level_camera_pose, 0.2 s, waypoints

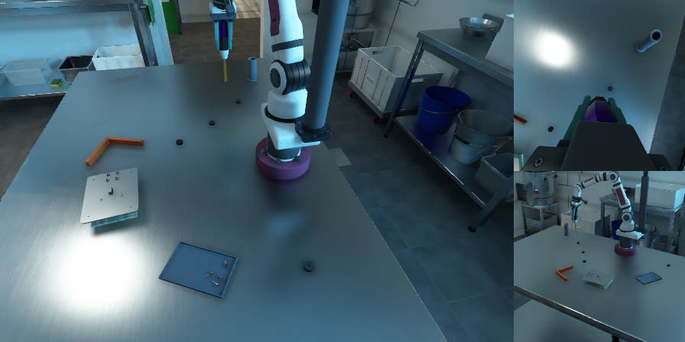R -119 356 1042, -7 99 15, 96 3 28, 33. Camera 588, 0 68 73, 100 0 0
R470589510493599515596503528033

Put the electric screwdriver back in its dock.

R476587524493598518596502528023
